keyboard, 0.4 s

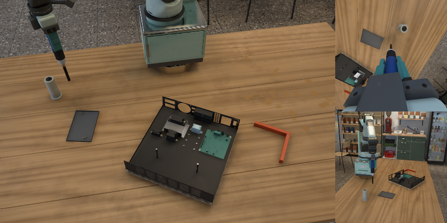R -394 596 810, 0 100 0, -53 0 85, 32. Camera 892, -2 76 64, 100 2 0

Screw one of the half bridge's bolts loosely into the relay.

> d88 f8 s32 q7 x31
